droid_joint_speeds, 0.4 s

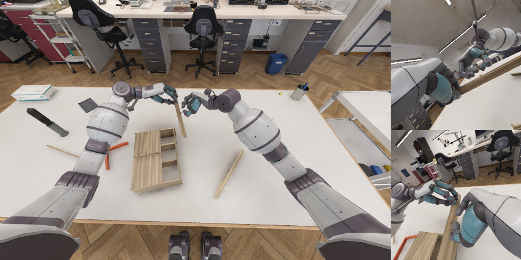R joints 48 27 -38 110 55 -58 54, 653 77 217, -21 76 -62, 98 20 -8, 10, tips 24 37 133, 26 80 136, 9 54 93. L joints 44 29 -14 89 104 -67 -63, 730 135 214, 16 -65 -74, -24 71 -67, 0, tips 22 -48 153, 30 -67 154, 6 -69 154. Torso joints 512. Base. Camera 166 1 714, 59 1 -81, 2 -100 0

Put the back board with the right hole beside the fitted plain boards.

[-0.03, -0.01, -0.01, 0.01, -0.05, 0.04, -0.01, 0.92, 0.000, 0.000, 0.000, 0.000, 0.000, 0.000, 0.000, 0.000, 0.000, 0.00, 0.00, 0.00, 0.00, 0.00, 0.00, 0.00, 1.00, 0.000, 0.000, 0.000, 0.000, 0.000, 0.000, 0.000, 0.000, 0.000, 0.000, 0.000, 0.000, 0.000]
